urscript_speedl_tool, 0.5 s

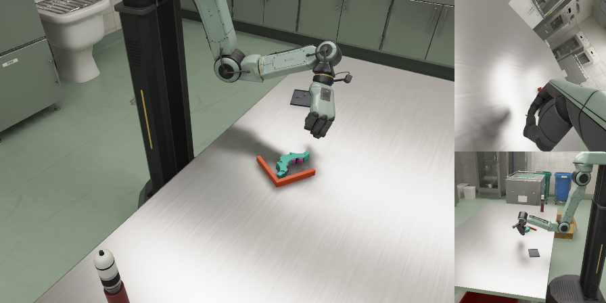R 270 748 1017, -31 95 -2, 4 -1 -100, 0, tips 22 48 129, 25 64 131, 8 52 86, -13 49 76. Base. Camera 1542, -1 63 78, 100 1 0

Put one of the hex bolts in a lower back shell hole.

speedl(in_tool([-0.024, 0.029, -0.007, 0.02, -0.16, 0.03]), a=5)
rq_move(255)
set_thumb([0.000, 0.000, 0.000])
set_index([0.000, 0.000, 0.000])
set_middle([0.000, 0.000, 0.000])
set_ring([0.000, 0.000, 0.000])
set_base([0.000, 0.000, 0.000])
